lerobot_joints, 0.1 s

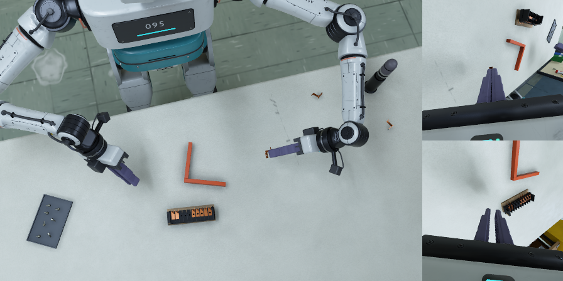R joints 60 59 -62 126 67 -72 98, 464 -161 123, 40 32 -86, 46 74 49, 12. L joints 74 60 -84 75 128 -82 11, 470 270 90, -15 -67 -73, 11 -74 66, 0. Torso joints 309. Base. Camera 727 7 1278, -27 7 -96, 22 97 1
{"right_j1.pos": 60.4, "right_j2.pos": 58.7, "right_j3.pos": -61.9, "right_j4.pos": 126.0, "right_j5.pos": 66.5, "right_j6.pos": -72.2, "right_j7.pos": 97.7, "right_grip.pos": 9, "left_j1.pos": 74.1, "left_j2.pos": 60.0, "left_j3.pos": -83.8, "left_j4.pos": 74.9, "left_j5.pos": 128.2, "left_j6.pos": -81.5, "left_j7.pos": 10.6, "left_grip.pos": 0, "t1.pos": 309.2, "forward.pos": 0.0, "left.pos": 0.0, "turn_left.pos": 0.0}

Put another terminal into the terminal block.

{"right_j1.pos": 59.8, "right_j2.pos": 57.7, "right_j3.pos": -64.3, "right_j4.pos": 128.8, "right_j5.pos": 58.9, "right_j6.pos": -68.3, "right_j7.pos": 87.0, "right_grip.pos": 9, "left_j1.pos": 70.6, "left_j2.pos": 55.7, "left_j3.pos": -83.2, "left_j4.pos": 71.5, "left_j5.pos": 137.5, "left_j6.pos": -79.6, "left_j7.pos": 16.2, "left_grip.pos": 0, "t1.pos": 311.4, "forward.pos": -0.2, "left.pos": 0.0, "turn_left.pos": 0.0}
